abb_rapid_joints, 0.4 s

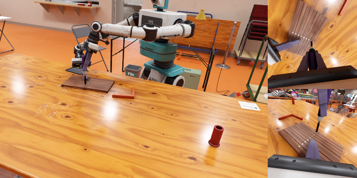R joints 60 36 -76 58 -47 50 -85, 611 -109 32, 23 82 -53, 96 -27 1, 0. L joints 87 -4 -84 45 -108 76 -145, 656 -34 140, 33 -9 -94, 26 97 0, 27. Torso joints 321. Base. Camera 1171 1006 570, -60 -67 -44, -76 64 7
T_ROB_R: MoveAbsJ [59.7,36.1,-75.6,58.0,-46.7,50.3,-85.3], vmax, fine, tool0;
T_ROB_R: g_MoveTo 0.0;
T_ROB_L: MoveAbsJ [87.1,-3.8,-83.8,45.1,-107.7,76.0,-145.1], vmax, fine, tool0;
T_ROB_L: g_MoveTo 27.2;
Set_torso [321.2];
Set_base [0.0,0.0,0.0];

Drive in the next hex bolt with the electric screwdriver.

T_ROB_R: MoveAbsJ [59.7,36.0,-75.8,57.9,-46.9,50.4,-85.1], vmax, fine, tool0;
T_ROB_R: g_MoveTo 0.3;
T_ROB_L: MoveAbsJ [86.6,-3.5,-84.1,45.6,-108.0,75.6,-144.8], vmax, fine, tool0;
T_ROB_L: g_MoveTo 0.0;
